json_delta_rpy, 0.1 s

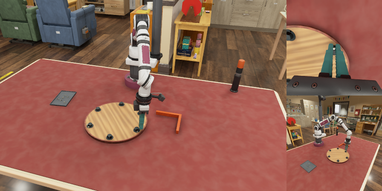R 448 150 39, 0 -7 -100, 92 40 -2, 6. Camera 1225 368 724, -81 -22 -54, -27 96 1

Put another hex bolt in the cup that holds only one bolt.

{"arm": {"position": {"x": 0.0, "y": 0.0, "z": -1.5}, "grip": 0.01}}
